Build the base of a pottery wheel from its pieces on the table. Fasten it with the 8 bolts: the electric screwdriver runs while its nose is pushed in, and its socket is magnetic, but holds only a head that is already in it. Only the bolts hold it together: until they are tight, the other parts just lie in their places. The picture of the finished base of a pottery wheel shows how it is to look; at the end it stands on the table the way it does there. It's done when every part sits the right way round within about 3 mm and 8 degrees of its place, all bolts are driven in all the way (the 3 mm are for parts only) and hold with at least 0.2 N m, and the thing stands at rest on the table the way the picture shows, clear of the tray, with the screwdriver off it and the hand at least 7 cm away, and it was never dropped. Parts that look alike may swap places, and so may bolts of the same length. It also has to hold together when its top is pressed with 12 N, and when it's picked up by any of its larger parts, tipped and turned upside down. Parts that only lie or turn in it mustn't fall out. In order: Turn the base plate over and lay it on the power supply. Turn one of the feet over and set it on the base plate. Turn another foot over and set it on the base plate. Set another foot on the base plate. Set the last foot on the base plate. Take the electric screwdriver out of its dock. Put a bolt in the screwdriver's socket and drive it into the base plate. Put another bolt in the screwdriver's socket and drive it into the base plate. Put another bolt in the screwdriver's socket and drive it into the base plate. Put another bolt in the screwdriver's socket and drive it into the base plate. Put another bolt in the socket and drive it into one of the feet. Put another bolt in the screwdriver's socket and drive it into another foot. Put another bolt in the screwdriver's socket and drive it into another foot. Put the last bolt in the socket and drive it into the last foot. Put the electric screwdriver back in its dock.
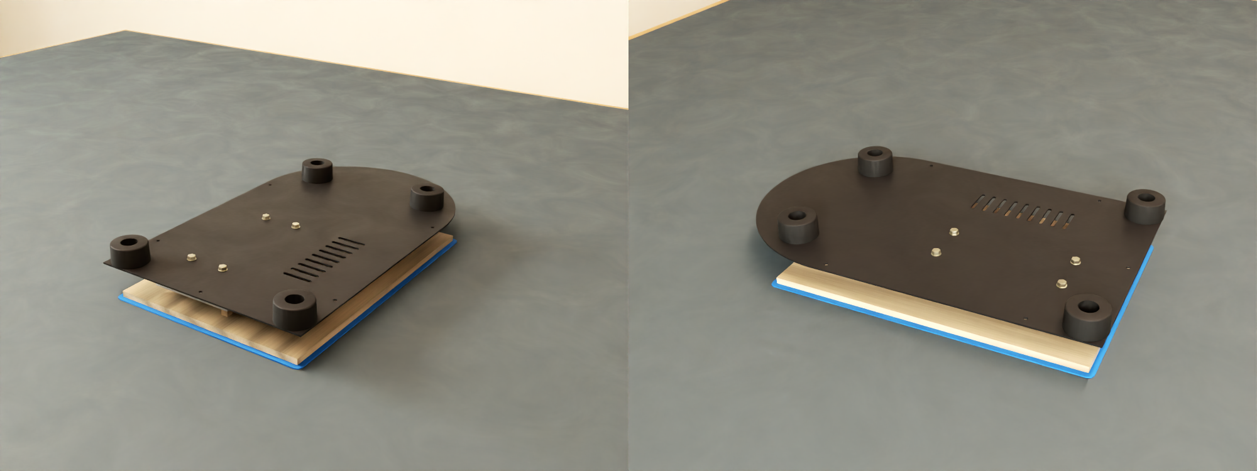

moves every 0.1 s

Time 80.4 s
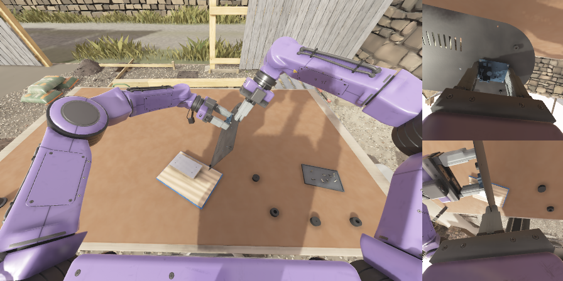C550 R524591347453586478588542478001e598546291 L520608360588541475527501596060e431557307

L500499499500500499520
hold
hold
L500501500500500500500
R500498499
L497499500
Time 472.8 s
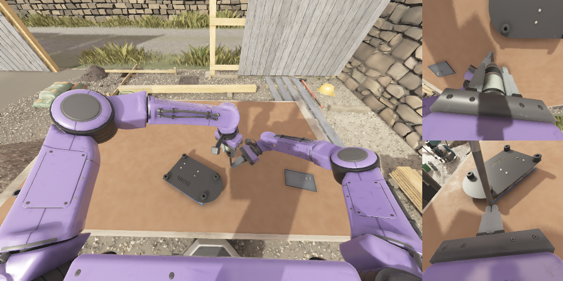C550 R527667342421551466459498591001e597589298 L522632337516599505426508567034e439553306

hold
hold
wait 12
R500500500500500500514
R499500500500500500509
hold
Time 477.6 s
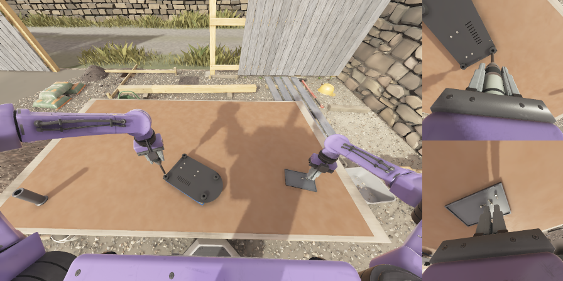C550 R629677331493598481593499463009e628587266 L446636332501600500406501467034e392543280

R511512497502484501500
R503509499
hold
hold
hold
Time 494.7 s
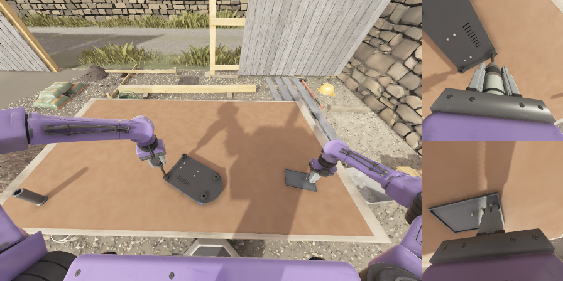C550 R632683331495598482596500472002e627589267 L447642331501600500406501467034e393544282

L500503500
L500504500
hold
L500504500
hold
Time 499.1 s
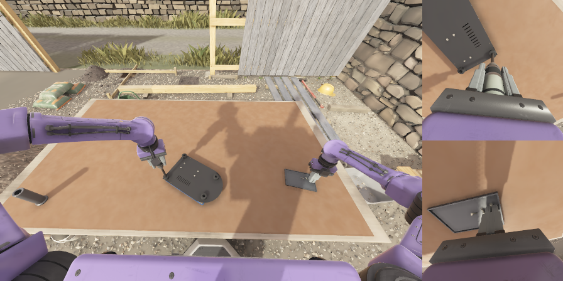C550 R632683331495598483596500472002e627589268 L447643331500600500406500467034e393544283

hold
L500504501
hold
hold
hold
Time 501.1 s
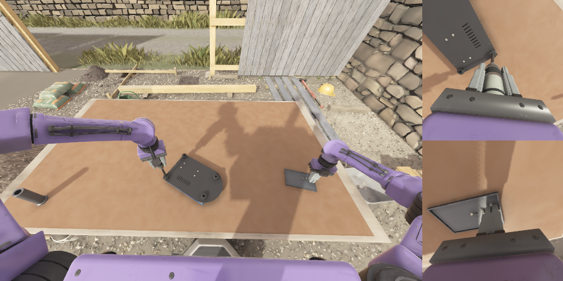C550 R632683331495598483596500472002e627589268 L447644331500600500406500466034e394544283

hold
hold
hold
hold
hold
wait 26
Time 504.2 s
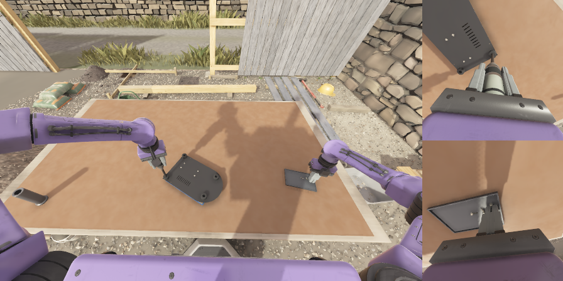C550 R632683331495598483596500472002e627589268 L447644331500600500406500466034e394544284

hold
hold
hold
hold
hold
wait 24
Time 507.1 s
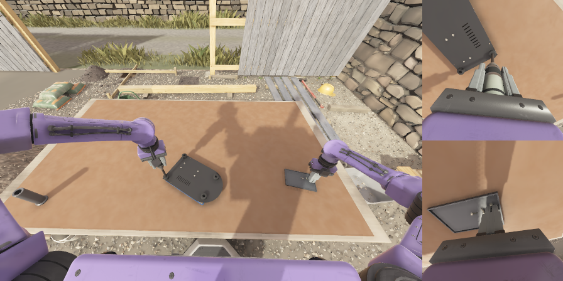C550 R632683331495598483596500472002e627589268 L447644331500600500406500467034e394544284

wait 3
R500499500 L500502500
R499494500500501500500 L500499500
R496489501499505501500 L500495500
R487485504496516502500 L499488500
R476484506492528504500 L502481500500500499500e495496492
R465484508488539505500 L511471500501498496500
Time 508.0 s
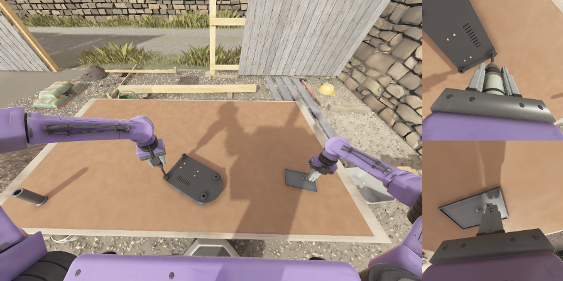C550 R629679332490598480591501458002e627588268 L447641330501600500406501466034e393543281

R458484509484546505500 L524468499503497492500
R453485508481549504500 L541472498504495488500
R451485508478549502500 L554476496505493485500e504495500
R449488507476549500500 L562482495505493485500
R448489507473548498500e486503519 L566486493505494485500
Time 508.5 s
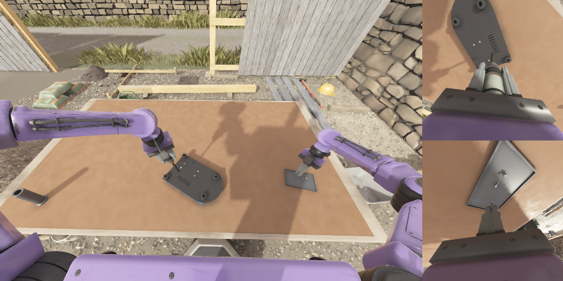C550 R610673335468590469545485412002e622587276 L463630330516599506410517460034e394540280

R446491506471548497500 L566489493505496486500
R445492505469547495500 L566491494505497488500
R444492505467547493500 L565492497505498489500e531491520
R444493505466546492500e483501518 L564495501505499490500
R443494506464545490500 L563498506505500491500e539497525
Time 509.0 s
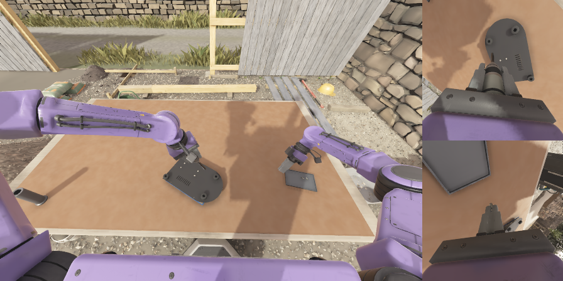C550 R587669337450577460480445419002e616587284 L490626329532594514416535458034e405536287

R443496505463544489500 L561502510504502493500
R442497504461543488500 L556505515504503495500
R443497504460542487500 L548508518503503496500
R443498504459541486500 L534510515
R443499505459541484500 L521511509e517512513
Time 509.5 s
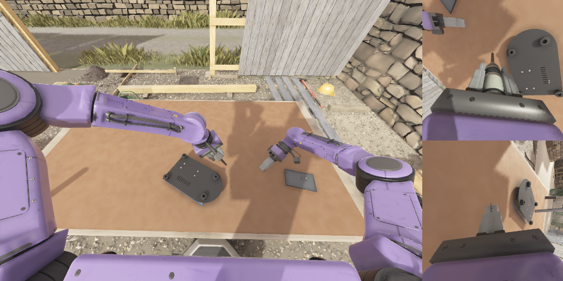C550 R563667338436563456436425485002e608588291 L512629334538591517417542462034e422538296

R444499505458540483500 L509508504501501499500
R445499505457540483500
R447499505457540483500
R450499506457539483500
R454499505460536484500
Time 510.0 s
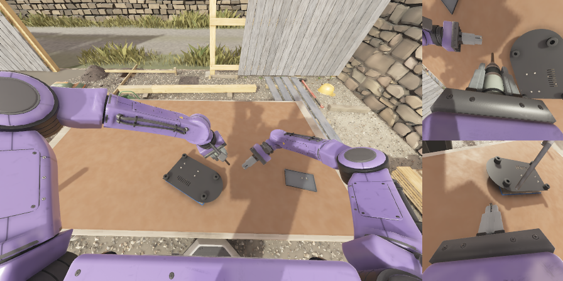C550 R540667341426554460435458563002e600587297 L514631335539590517417543463034e424540298

R459500504464532486500e487498508
R469500503472525489500 Le501499499
R479500503481517492500
R489499501490509496500
R495500500
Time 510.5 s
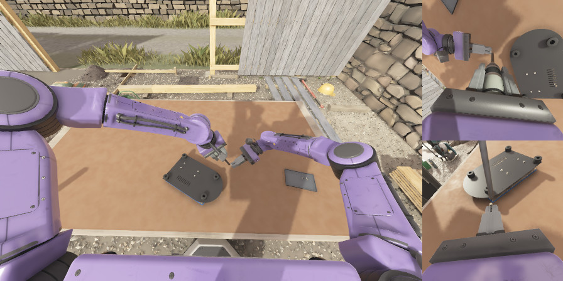C550 R527666343421551465458497591002e595586300 L514631335539590517417543463034e424540298

hold
R500500500500501500500
hold
hold
hold
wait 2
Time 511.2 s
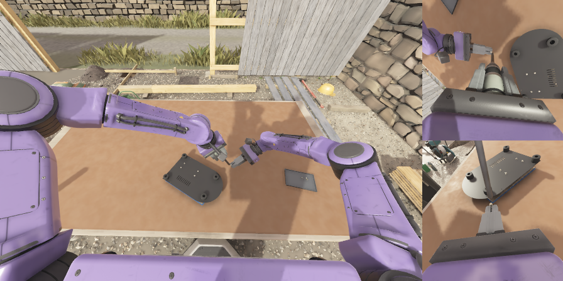C550 R527667343421551466460498591002e595586300 L514631335539590517417543463034e424540298

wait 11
L501500500
L503501500
L504502500
L504503501
L504503501
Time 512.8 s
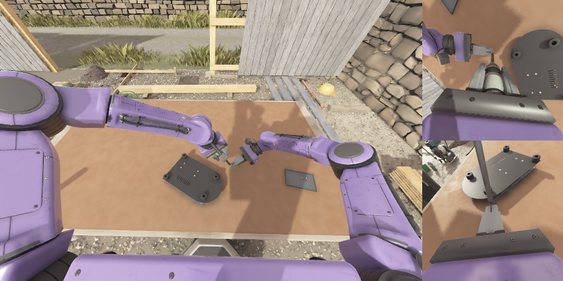C550 R527667343421551466460498591002e595586300 L516632336539590517417543463034e425540299

L503503501
L503503501
R500499500 L502503501
L502503500
R500499500 L500499499
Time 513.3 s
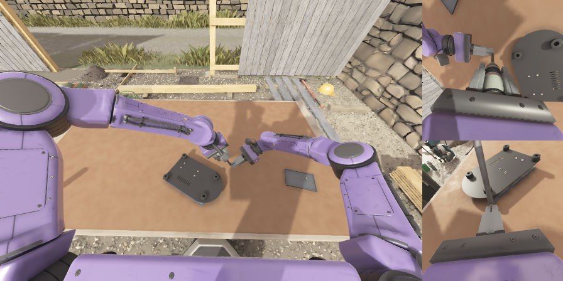C550 R527667343421551466460498591002e595586300 L517633336539590517417543463034e426541300

L499498499
hold
hold
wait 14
L500500500
L501501500
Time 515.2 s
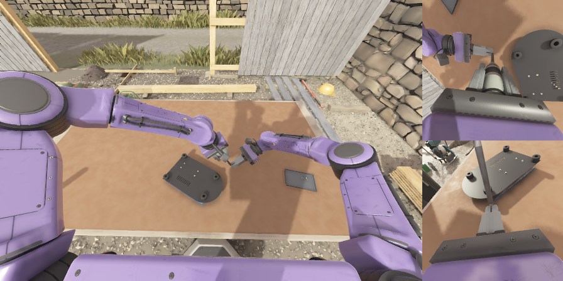C550 R527667343421551466460498591002e595586300 L517633336539590517417543463034e427541299

L502501500
hold
L503500500
L503500501
L504499501
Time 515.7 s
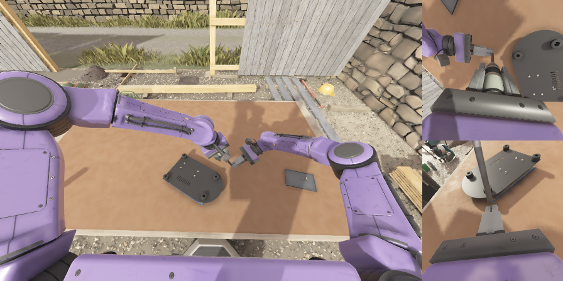C550 R527667343421551466460498591002e595586300 L517633336539591517417542463034e427541300

L504499502
L506498503499500502500
L510496504497500506500
L513495505496500510500
L516495506495500513500
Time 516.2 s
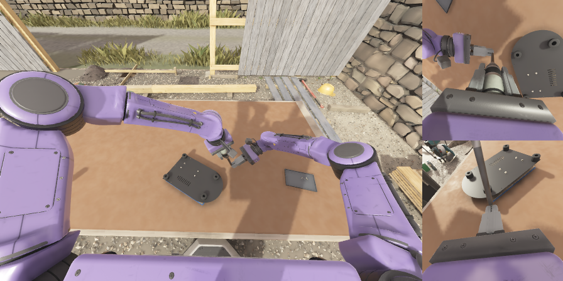C550 R527667343421551466460498591001e595586300 L520632337530595513414533461034e433541301

L516496506495500513500
L514497505495501512500
L510498504499512509500e520511505
L506498502504528506500
L502499500508546504500
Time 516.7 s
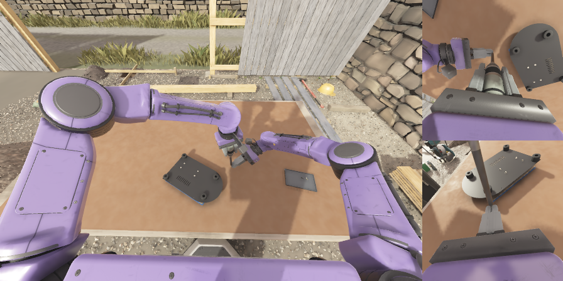C550 R527667343421551466460498591001e595586300 L524631339516598507404517478034e444544303

L501500500509558503500e488521510
L500500500510562503500
R499499499 L500500500510561503500e487524510
L500500500508550502500
L501500500506537502500
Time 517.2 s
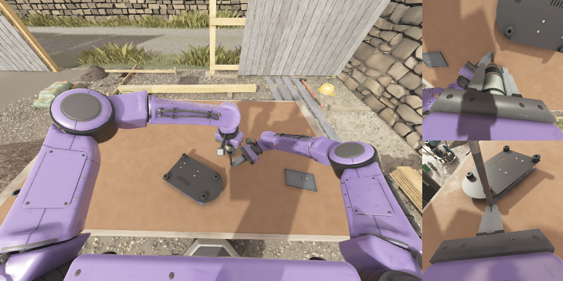C550 R527666343421551466460498591001e595585300 L522631338516599506418509556034e440552306

L501499500503521501500
L501499500502510500500
hold
hold
hold
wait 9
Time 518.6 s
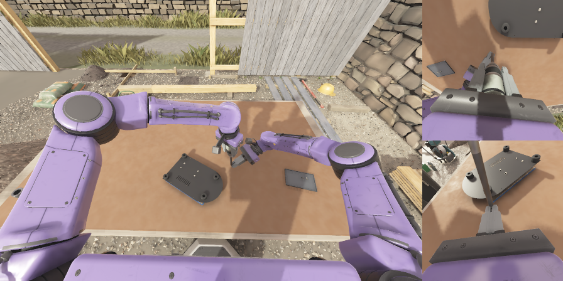C550 R527666343421551466460498591002e595585300 L522631338515599506426507567034e439554307

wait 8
R499500499500500500514
R499500499500500500508
hold
R500500500
R503498501 L499498499
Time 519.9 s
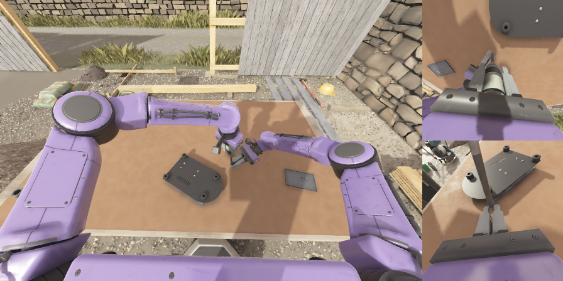C550 R527666343421551466460498591010e595585300 L522631338516598506426508567034e439554307

R507495503 L498496499
R516491498497501501500 L494494501499499500500
R526487487493501502500 L489493504498496501500
R536483474488501503500 L478495509496490503500
R543480465486501503500 L466499515495483505500e487498499
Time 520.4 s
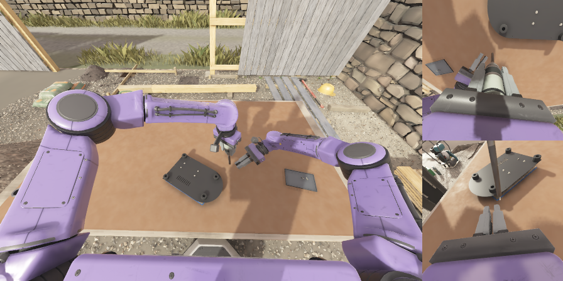C550 R534662340420547464461503592010e600583297 L519630339515599505423509563034e438552306

R548479462486501501500 L454502520494478506500
R551479463487500499500 L447503523493474506500
R553480465489499496500 L442500525494473505500
R556480467490498494500e530483472 L440496526495472505500e477495495
R558481469491498492500 L440494525496471505500
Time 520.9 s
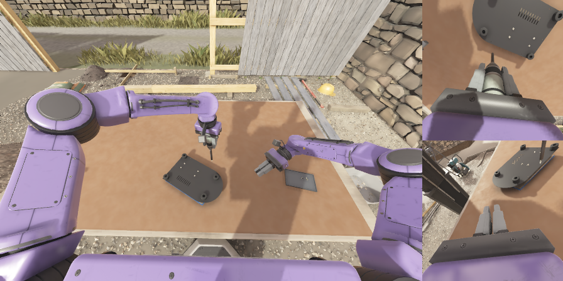C550 R555654325420543457462520590010e615576286 L499631348507600500405506532034e429551305

R559483471492498489500 L441495525497470505500
R561486474492498486500 L441497524498469504500e479496493
R564489478493497483500 L441501523499468503500
R567493482494497478500 L444506521500469502500
R568498486496498473500 L449510518501470502500e481502495
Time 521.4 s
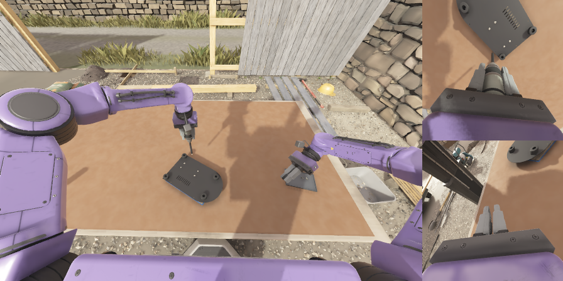C550 R581649315431553451466536587010e623568276 L475630359502600498401502488034e420550302

R566504492498499468500e505482487 L462513514502476501500
R562510498500500465500 L477515508
R555515505502501464500 L491512504501494500500
R549520510505503463500 L497507502
R543523515507504463500e493488506
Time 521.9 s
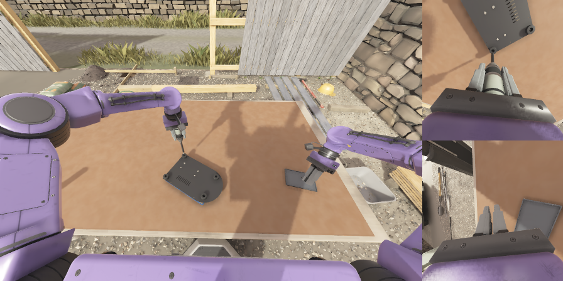C550 R606653315462579452488548587010e623561273 L466636364501600500406501467034e416552302

R537526518509505463500
R531527522512507464500
R526528524514508465500
R523528526516508466500e481491521
R521528527518508467500
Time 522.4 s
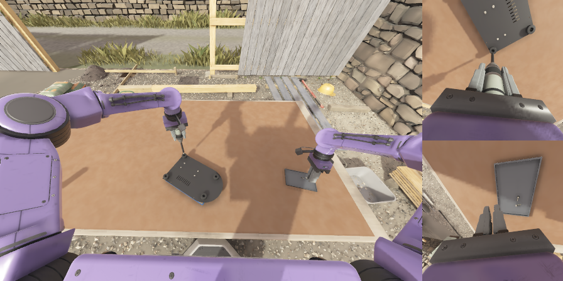C550 R619665323502594467518532593010e618557279 L466636364501600500406501467034e416552302

R519528526518508469500
R516527524517508471500
R512524519514506477500
R507521512509503485500e477509522
R503516505
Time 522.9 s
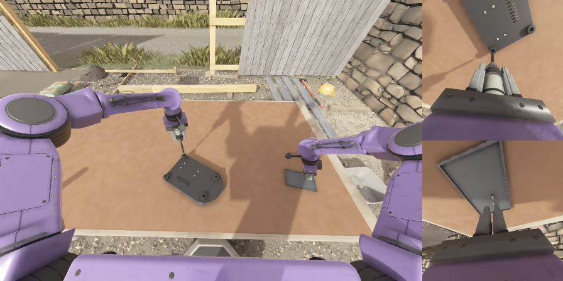C550 R626676332534593483535505594010e606558291 L466636364501600500406501467034e417552302

R501510501
hold
hold
R500500500501500500500
hold
